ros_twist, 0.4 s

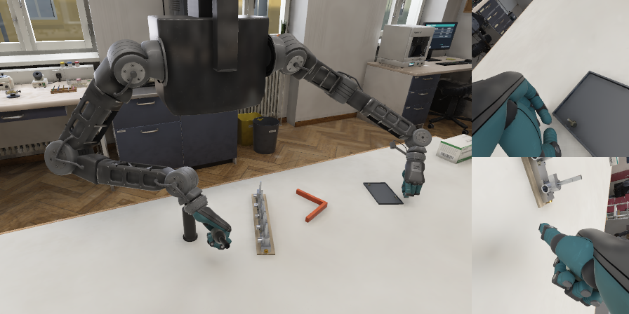R 346 -137 71, 52 -31 -80, 29 94 -18, 0, tips 64 96 80, 22 33 65, 5 30 59, -11 30 63. L 299 669 21, 0 0 -100, -74 67 0, 1, tips 17 -35 106, 18 -58 108, 6 -43 74, -10 -40 66. Base. Camera 903 -335 685, -80 37 -46, 42 91 1

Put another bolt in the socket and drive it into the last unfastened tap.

right_twist: {linear: {x: 0.036, y: -0.118, z: 0.003}, angular: {x: -0.80, y: -0.31, z: 0.34}}
right_gripper: {position: 0.000}
right_thumb: {thumb_x: 0.000, thumb_y: 0.000, thumb_z: 0.000}
right_index: {index_x: 0.000, index_y: 0.000, index_z: 0.000}
right_middle: {middle_x: 0.000, middle_y: 0.000, middle_z: 0.000}
right_ring: {ring_x: 0.000, ring_y: 0.000, ring_z: 0.000}
left_twist: {linear: {x: 0.000, y: 0.000, z: 0.000}, angular: {x: 0.00, y: 0.00, z: 0.00}}
left_gripper: {position: 0.001}
left_thumb: {thumb_x: 0.000, thumb_y: 0.000, thumb_z: 0.000}
left_index: {index_x: 0.000, index_y: 0.000, index_z: 0.000}
left_middle: {middle_x: 0.000, middle_y: 0.000, middle_z: 0.000}
left_ring: {ring_x: 0.000, ring_y: 0.000, ring_z: 0.000}
cmd_vel: {linear: {x: 0.000, y: 0.000}, angular: {z: 0.000}}
